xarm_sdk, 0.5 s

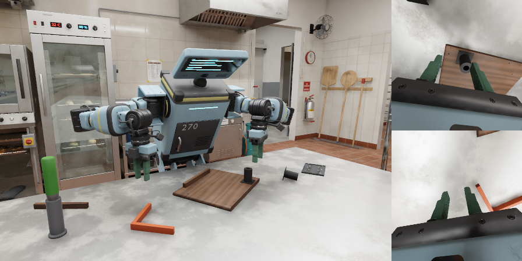R 448 -411 97, 0 0 -100, 87 50 0, 32. L 530 55 117, 0 -1 -100, 52 -86 1, 59. Base. Camera 1282 -627 421, -87 45 -19, 46 89 -1
right.set_servo_cartesian([447.9, -411.3, 96.6, 179.9, 0.0, 120.0])
right.set_gripper_position(249)
left.set_servo_cartesian([529.6, 54.5, 117.0, 179.5, 0.5, 31.2])
left.set_gripper_position(459)
base.move(0.0, 0.0, 0.0)

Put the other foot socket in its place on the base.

right.set_servo_cartesian([448.0, -411.1, 96.8, 179.9, 0.0, 120.0])
left.set_servo_cartesian([553.3, 162.8, 115.6, 179.9, 1.9, 33.9])
